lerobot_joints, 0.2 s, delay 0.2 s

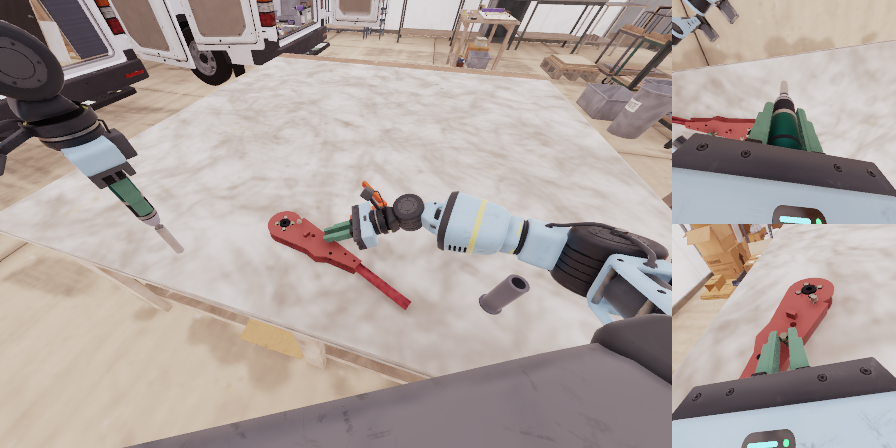R joints 90 41 -83 87 135 -32 103, 563 -60 55, 16 90 -40, 98 -18 0, 13. L joints 136 47 -96 93 102 -96 -2, 541 279 247, 0 0 -100, 74 68 0, 30. Torso joints 380. Base. Head -10 49. Camera 201 -13 519, 64 -11 -76, -17 -98 0
{"right_j1.pos": 89.5, "right_j2.pos": 40.8, "right_j3.pos": -83.0, "right_j4.pos": 87.0, "right_j5.pos": 134.8, "right_j6.pos": -32.5, "right_j7.pos": 102.8, "right_grip.pos": 12, "left_j1.pos": 135.6, "left_j2.pos": 47.3, "left_j3.pos": -96.0, "left_j4.pos": 93.0, "left_j5.pos": 101.6, "left_j6.pos": -95.7, "left_j7.pos": -1.7, "left_grip.pos": 27, "t1.pos": 380.0, "forward.pos": 0.0, "left.pos": 0.0, "turn_left.pos": 0.0, "pan.pos": -10.1, "tilt.pos": 49.1}

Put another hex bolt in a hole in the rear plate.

{"right_j1.pos": 89.0, "right_j2.pos": 40.4, "right_j3.pos": -82.8, "right_j4.pos": 86.5, "right_j5.pos": 134.7, "right_j6.pos": -32.5, "right_j7.pos": 102.3, "right_grip.pos": 0, "left_j1.pos": 135.7, "left_j2.pos": 47.3, "left_j3.pos": -95.9, "left_j4.pos": 93.0, "left_j5.pos": 101.6, "left_j6.pos": -95.8, "left_j7.pos": -1.7, "left_grip.pos": 0, "t1.pos": 380.1, "forward.pos": 0.1, "left.pos": 0.1, "turn_left.pos": 0.0, "pan.pos": -10.0, "tilt.pos": 49.1}
